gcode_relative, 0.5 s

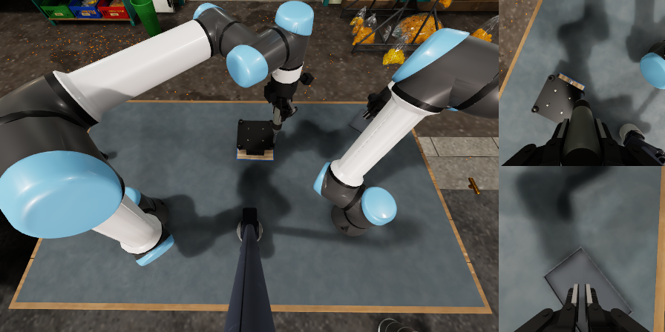R 560 -592 65, -11 29 -95, 98 19 -5, 8. L 339 -95 334, 1 -3 -100, -88 -47 0, 36. Camera -99 1 842, 43 0 -90, 1 -100 0

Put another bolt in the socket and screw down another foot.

T1 G91 G1 X20.2 Y-65.2 Z-13.2 A-14.2 B-5.3 C-1.5 S9.0
T2 G91 G1 X-3.4 Y6.7 Z-7.3 A0.0 B0.0 C0.0 S26.6
